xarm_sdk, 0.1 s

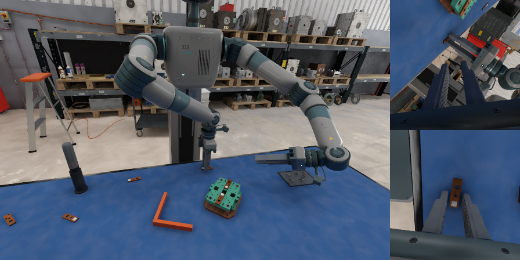R 415 -8 16, -1 0 -100, 100 -8 0, 27. L 551 176 124, -60 -72 -34, 32 -61 72, 23. Base. Camera 1069 -253 551, -86 24 -44, 25 97 4
right.set_servo_cartesian([415.0, -8.4, 15.7, -179.7, 0.2, 85.6])
right.set_gripper_position(180)
left.set_servo_cartesian([551.0, 176.4, 123.6, 115.5, 36.7, -23.8])
left.set_gripper_position(154)
base.move(0.0, 0.0, 0.0)

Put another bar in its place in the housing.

right.set_servo_cartesian([414.9, -8.5, 9.9, -179.7, 0.2, 85.6])
left.set_servo_cartesian([551.1, 176.4, 123.8, 115.5, 36.8, -23.8])
base.move(0.0, 0.1, 0.0)
